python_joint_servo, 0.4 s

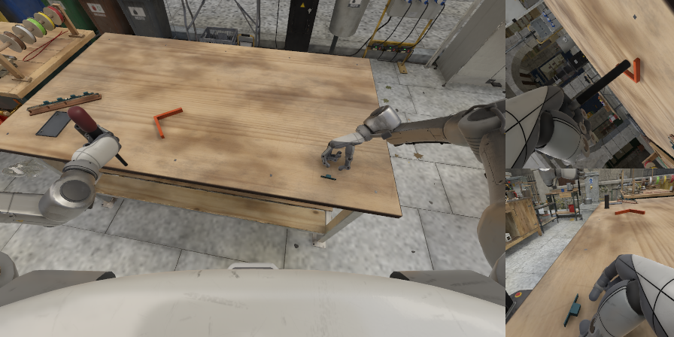R joints 63 52 -119 53 -6 72 89, 531 -307 26, -60 17 -78, 28 96 0, 17, tips 16 27 122, 18 74 123, 6 47 80, -11 43 71. L joints 59 90 -120 127 -50 -78 49, 513 458 240, 70 71 -7, -70 70 12, 0, tips 23 -68 113, 22 -45 68, 6 -43 69, -11 -41 63. Torso joints 758. Base. Head 0 58. Camera 124 1 681, 53 0 -85, 0 -100 0
right.servo_j([1.098, 0.900, -2.082, 0.928, -0.108, 1.262, 1.560])
right.gripper.move(0.017)
right.move_thumb(0.016, 0.027, 0.122)
right.move_index(0.018, 0.074, 0.123)
right.move_middle(0.006, 0.047, 0.080)
right.move_ring(-0.011, 0.043, 0.071)
left.servo_j([1.028, 1.575, -2.099, 2.225, -0.875, -1.356, 0.857])
left.gripper.move(0.000)
left.move_thumb(0.023, -0.068, 0.113)
left.move_index(0.022, -0.045, 0.068)
left.move_middle(0.006, -0.043, 0.069)
left.move_ring(-0.011, -0.041, 0.063)
torso.move(0.758)
base.move(0.000, 0.000, 0.000)
head.move(0.000, 1.013)

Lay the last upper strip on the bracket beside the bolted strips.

right.servo_j([1.091, 0.916, -2.073, 1.007, -0.128, 1.198, 1.562])
left.servo_j([1.030, 1.578, -2.099, 2.228, -0.872, -1.350, 0.859])
left.move_thumb(0.024, -0.071, 0.111)
left.move_index(0.022, -0.045, 0.067)
left.move_middle(0.006, -0.050, 0.065)
left.move_ring(-0.012, -0.044, 0.059)
